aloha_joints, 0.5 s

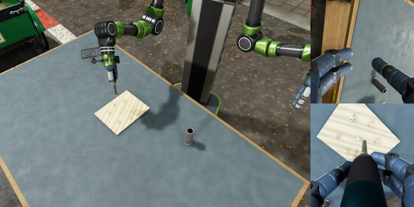R joints 11 17 101 27 -85 145, 603 -270 236, 2 3 -100, -87 -50 -3, 20, tips 0 -19 145, 12 19 146, -12 17 145. L joints 68 1 112 70 -86 114, 400 542 257, 54 -8 -84, 82 -15 55, 26, tips 0 22 146, 12 -21 147, -12 -21 147. Torso joints 698. Base. Camera 1194 251 992, -56 -28 -78, -44 90 0
[1.194, 0.023, 1.950, 1.224, -1.501, 1.996, 0.20, 0.000, 0.022, 0.146, 0.012, -0.021, 0.147, -0.012, -0.021, 0.147, 0.197, 0.291, 1.764, 0.465, -1.486, 2.523, 0.16, 0.000, -0.019, 0.145, 0.012, 0.019, 0.146, -0.012, 0.017, 0.145, 0.698, 0.000, 0.000, 0.000]

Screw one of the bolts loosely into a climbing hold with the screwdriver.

[1.194, 0.023, 1.949, 1.224, -1.501, 1.996, 0.21, 0.000, 0.022, 0.146, 0.012, -0.020, 0.147, -0.012, -0.021, 0.147, 0.238, 0.240, 1.672, 0.495, -1.375, 2.423, 0.05, 0.000, 0.001, 0.137, 0.012, 0.001, 0.138, -0.012, 0.000, 0.138, 0.699, 0.000, 0.000, 0.000]
